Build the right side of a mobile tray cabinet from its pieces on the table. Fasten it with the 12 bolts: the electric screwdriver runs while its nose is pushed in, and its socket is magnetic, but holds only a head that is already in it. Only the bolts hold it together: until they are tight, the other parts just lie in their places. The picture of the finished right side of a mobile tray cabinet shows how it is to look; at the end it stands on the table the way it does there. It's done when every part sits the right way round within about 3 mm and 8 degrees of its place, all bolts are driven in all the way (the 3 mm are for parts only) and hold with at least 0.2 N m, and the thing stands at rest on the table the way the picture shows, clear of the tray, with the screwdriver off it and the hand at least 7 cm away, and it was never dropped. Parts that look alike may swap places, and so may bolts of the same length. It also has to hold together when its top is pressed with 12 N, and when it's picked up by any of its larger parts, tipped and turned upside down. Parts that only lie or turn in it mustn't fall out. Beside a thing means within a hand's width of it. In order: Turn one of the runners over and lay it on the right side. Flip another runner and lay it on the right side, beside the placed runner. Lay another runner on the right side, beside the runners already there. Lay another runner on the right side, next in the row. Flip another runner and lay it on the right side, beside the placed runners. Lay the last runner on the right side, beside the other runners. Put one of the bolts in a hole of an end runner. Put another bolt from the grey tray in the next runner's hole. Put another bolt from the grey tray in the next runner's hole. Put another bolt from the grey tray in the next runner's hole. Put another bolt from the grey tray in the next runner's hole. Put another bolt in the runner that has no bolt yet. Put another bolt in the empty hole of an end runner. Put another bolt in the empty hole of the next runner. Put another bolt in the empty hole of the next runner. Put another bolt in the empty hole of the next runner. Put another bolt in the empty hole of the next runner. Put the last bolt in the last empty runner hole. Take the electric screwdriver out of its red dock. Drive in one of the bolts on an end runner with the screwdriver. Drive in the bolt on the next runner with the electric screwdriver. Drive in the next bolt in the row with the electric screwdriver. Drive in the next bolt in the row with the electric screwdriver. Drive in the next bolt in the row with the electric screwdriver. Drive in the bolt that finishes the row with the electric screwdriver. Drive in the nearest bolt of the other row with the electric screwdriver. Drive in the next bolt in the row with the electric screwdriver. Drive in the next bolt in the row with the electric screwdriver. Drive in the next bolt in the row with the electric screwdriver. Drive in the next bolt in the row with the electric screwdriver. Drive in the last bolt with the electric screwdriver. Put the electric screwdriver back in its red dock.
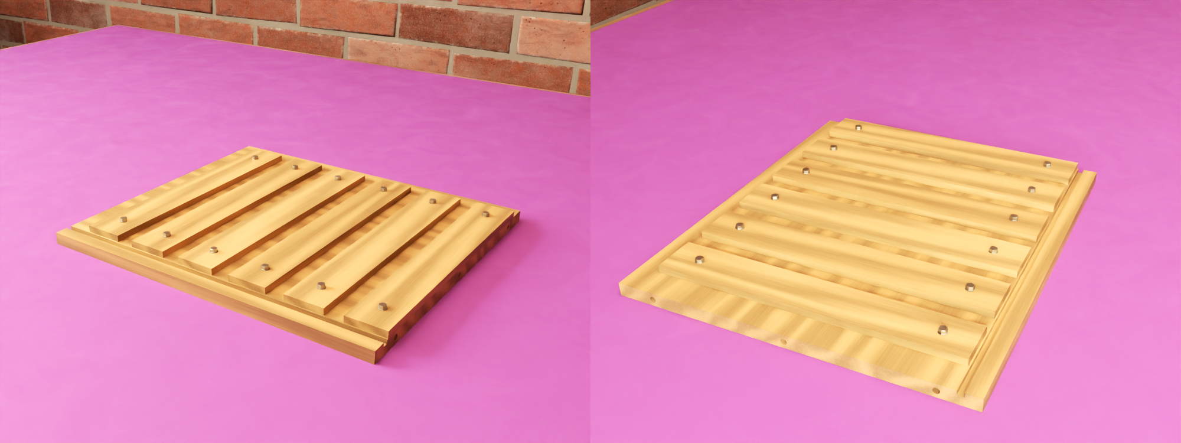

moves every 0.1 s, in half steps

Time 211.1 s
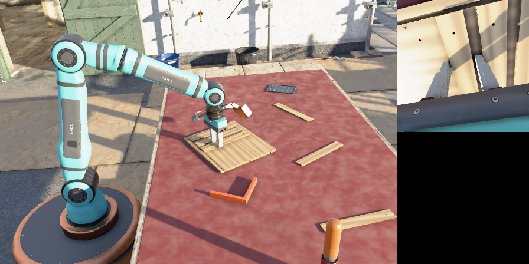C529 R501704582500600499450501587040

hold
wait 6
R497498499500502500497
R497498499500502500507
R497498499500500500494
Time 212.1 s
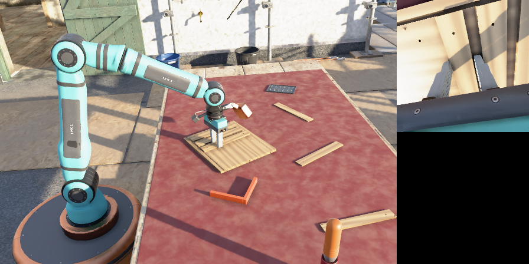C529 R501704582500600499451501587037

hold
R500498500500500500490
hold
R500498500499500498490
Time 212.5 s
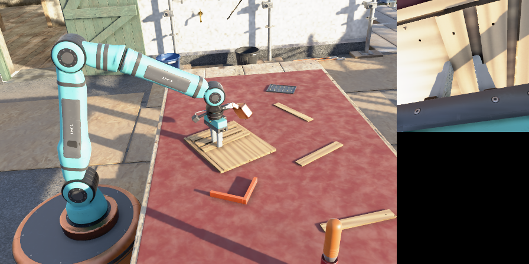C529 R501704582500600499450501587033

hold
hold
R497498499500500500500
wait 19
R500496500
R500494500
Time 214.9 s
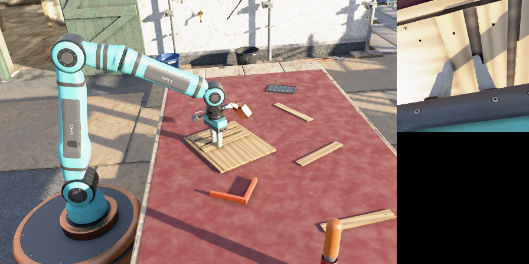C529 R501704581500600499450501587033

R500490500
R497486499500502500500
R499486498
R499486498500504500500
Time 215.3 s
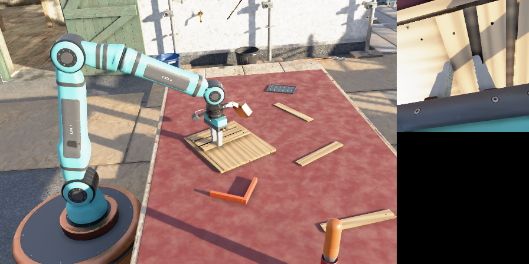C529 R501702581500600499451501587033

hold
R500494500
hold
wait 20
R497500499
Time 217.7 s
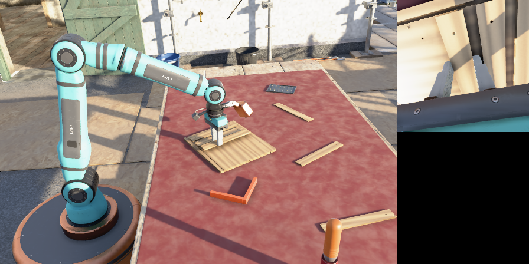C529 R502702581500600499452501588033

R497504499
R497508499
R497510499
R497508499
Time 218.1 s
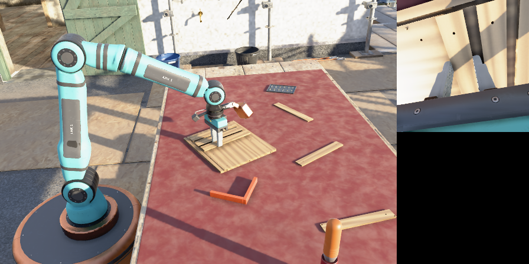C529 R502703581500600499452501588033

R498506501
R500504500
hold
R500502500
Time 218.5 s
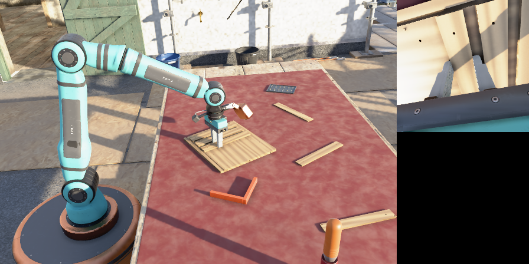C529 R502704581500600499452501588033

hold
hold
R498500501
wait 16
R498500501502500499504
hold
R498500501502500499514
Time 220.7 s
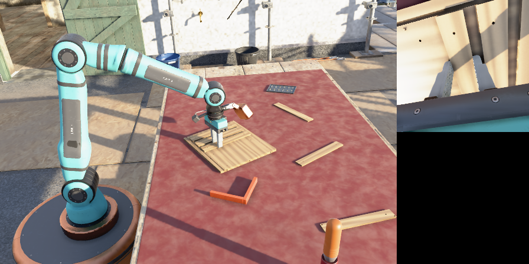C529 R502704581500600499452501588033

R498500501500500500507
R498496501
hold
R500488500
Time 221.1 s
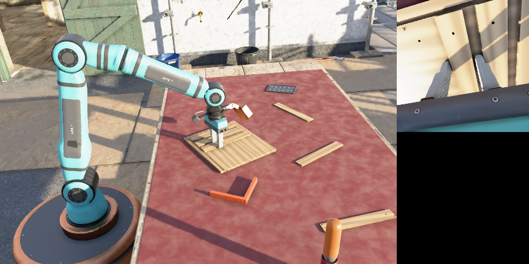C529 R502704582500600499452501588040

R497472499
R495448498
R489422496
R484406495
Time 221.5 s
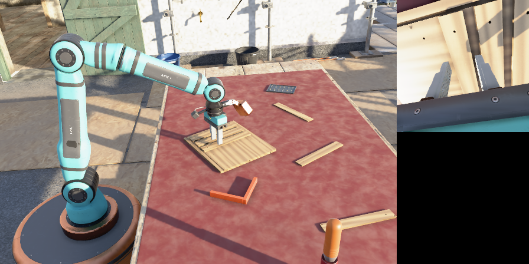C529 R501700581500600499452501588040

R483412493
R486432494
R488456495
R494476496
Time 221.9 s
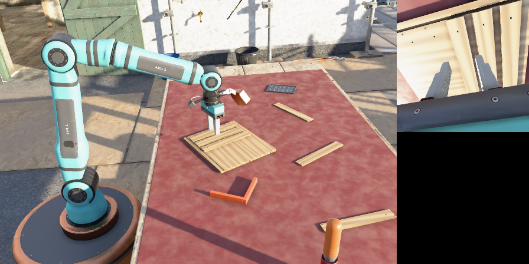C529 R499687580500600499452501588040

R495488498
hold
R497496499
hold
hold
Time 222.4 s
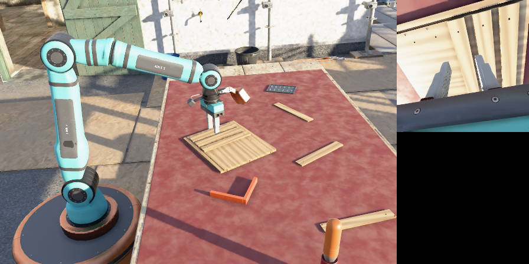C529 R499685580500600499452501588040

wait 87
R499498498502500499503
R509496496
R522494489500500500511
R548492476500498500500
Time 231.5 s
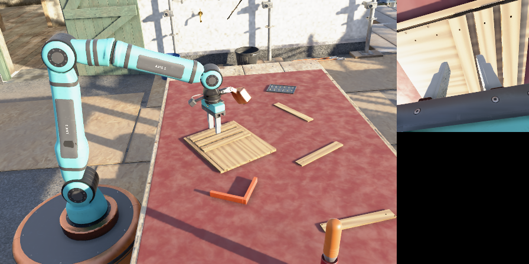C529 R501685579500600499452501588051

R575490463500498500514
R603488451500496500500
R623486446499496498505
R631488444
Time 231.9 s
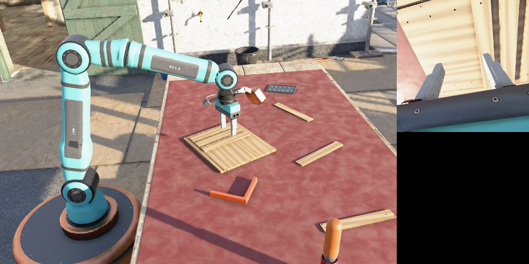C529 R516683572500600499451501587063

R632488446499498498504
R627490446500498500500
R626492444500496500504
R622492444
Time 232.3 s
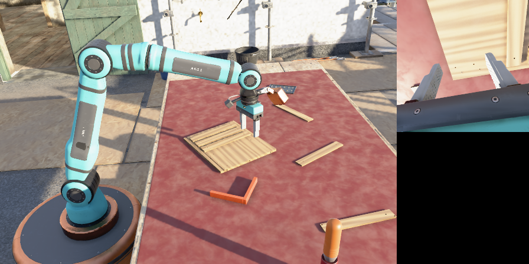C529 R537682564499600499449500586071

R621490443499496498503
R624488443
R629488445499496498500
R631490444
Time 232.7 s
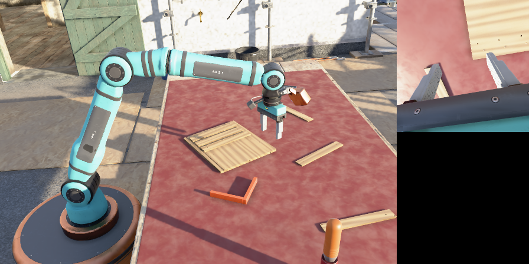C529 R557681556500600499448501585074

R633492444499496498500
R628490444
R620488445499496498505
R598488454
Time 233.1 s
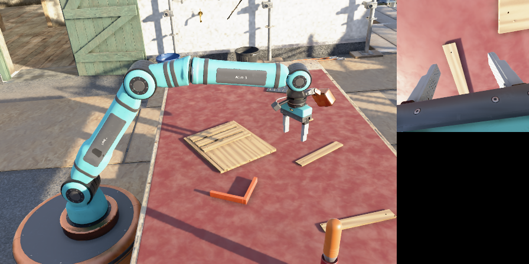C529 R577680547500600499446501584079

R569490468500498500497
R541492484
R523492493
hold
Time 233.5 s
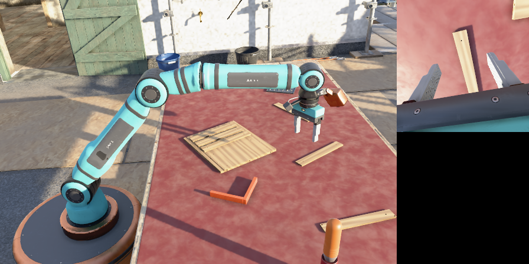C529 R584679544500600499446501584076

hold
hold
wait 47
R500500500500500500495
R504512503
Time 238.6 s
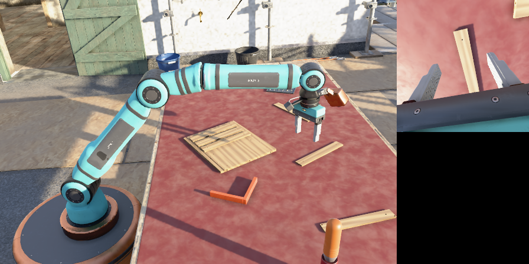C529 R585679544500600499446501584072

R511530508500500500487
R521562516
R532588524499500498489
R536608527
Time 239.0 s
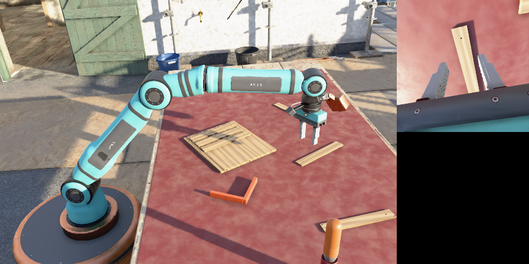C529 R588686546500600499446501584048

R533612526500502500497
R525598519
R517576512
R507550505
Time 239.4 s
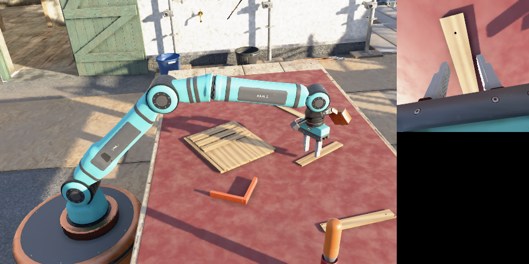C529 R592703549499600499446501584045

R504530503
R501514502
R500508500
hold
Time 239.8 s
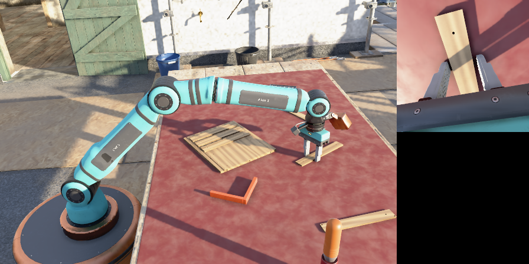C529 R593707549500600499446501584045

R498504501
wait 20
R500502500
R500498500
hold
R500496500
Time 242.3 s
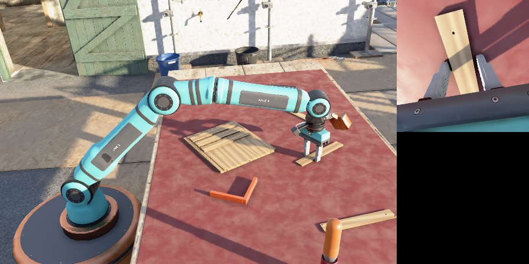C529 R593707549499600499446500584045

R500496500499500498497
hold
R498496501499500498491
hold
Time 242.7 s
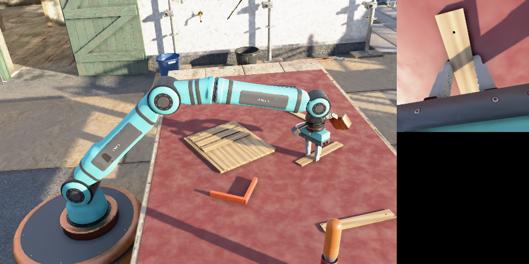C529 R593707549500600499446501584034

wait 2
R498496501500500500490
hold
R498496501500500500490
hold
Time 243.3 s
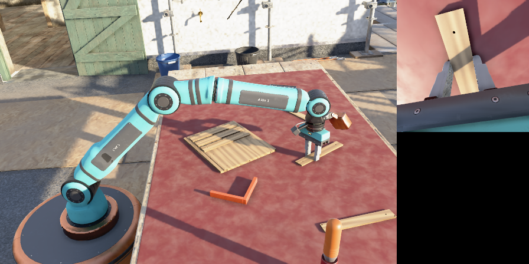C529 R593707549500600499446501584033

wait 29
R496490502
R495478503
R480460505
R460444509
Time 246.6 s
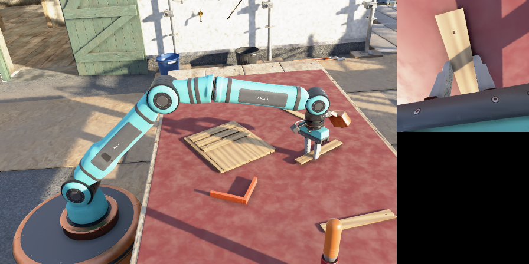C529 R592704550500600499446501584033

R428438513500502500500
R400442518
R376450523
R359460530500502500500
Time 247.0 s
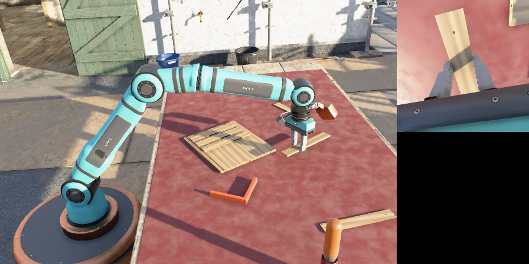C529 R577695552500600499447501585033

R351468533500504500500
R352472535
R355476536500504500500
R356476538
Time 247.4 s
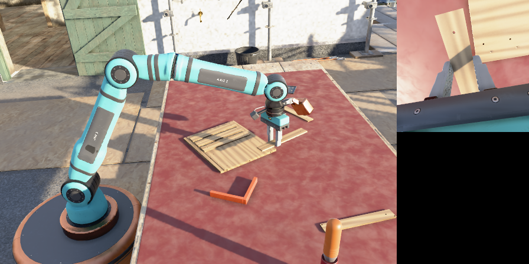C529 R554691557501600499449501586033

R354476538
R354474538501502502500
R352476535501504502500
R351476533
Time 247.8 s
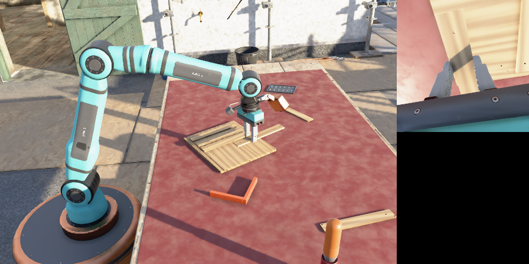C529 R532688563500600499450501586033

R352476530500504500500
R355474531
R376478528
R404482523501502502500
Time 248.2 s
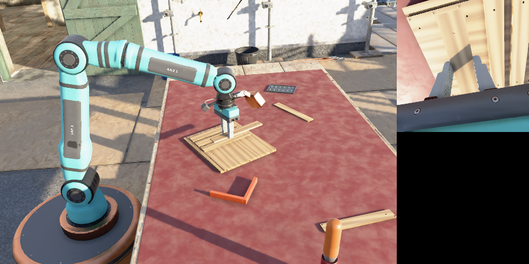C529 R511685567501600499451502587033

R438488515
R466494508
R481496503
hold
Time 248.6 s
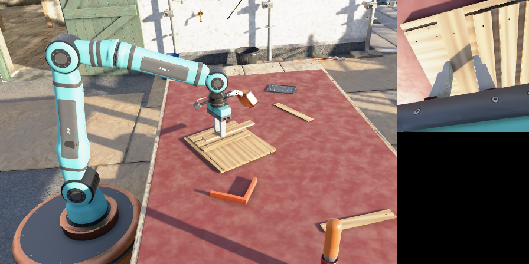C529 R505684569500600499452501587033

hold
hold
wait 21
R498500501
R501510502
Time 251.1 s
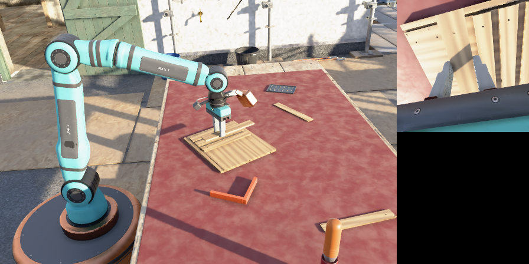C529 R504684569500600499452501587033

R504522503
R507542505
R508560507
R512574510
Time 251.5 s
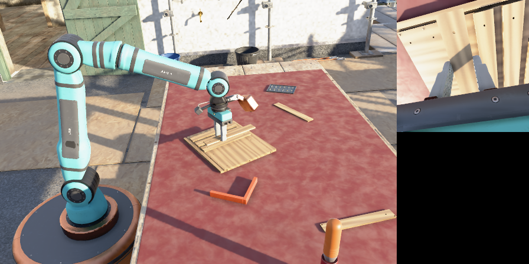C529 R506691569500600499451501587033

R512576507
R513562505
R508544503
R504524500
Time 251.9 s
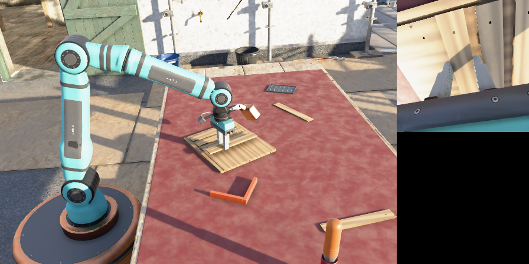C529 R508701570500600499451500587033

R500510500499498498500
R500502500
hold
hold
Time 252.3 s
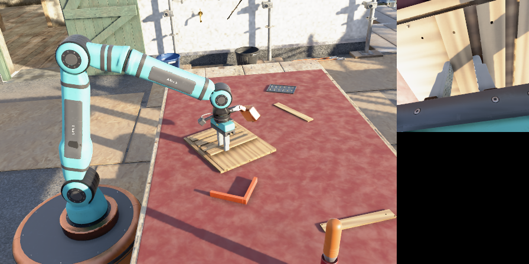C529 R508702570500600499451501587033

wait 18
R498500501
R498502501
R498506501
R497508499
R497508499
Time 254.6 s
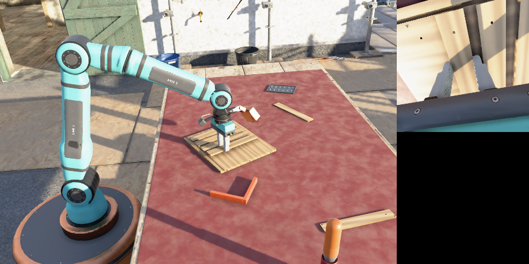C529 R508702571500600499451501587033

R497508499
hold
R498504501
hold
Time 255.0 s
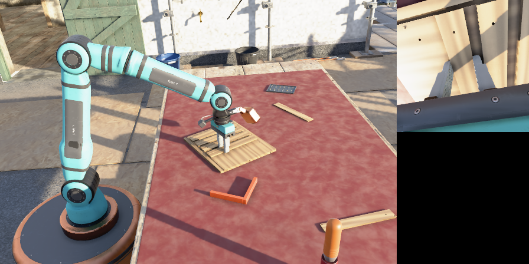C529 R508704570500600499451501587033

hold
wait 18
R499500498499500503500
R500500500
hold
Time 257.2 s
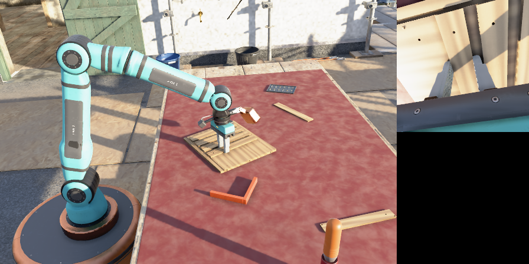C529 R508704571500600499451501587033

hold
R498500501
hold
R496500502
R496500500
hold
hold
R496500497
R499500498
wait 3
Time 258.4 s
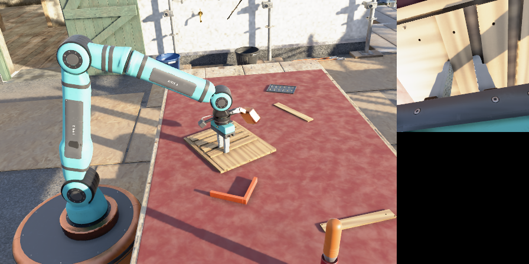C529 R508704570500600499451501587033

R498500501
R498500501498498501500
R496500502498496501500
hold
R498500501500500500500
hold
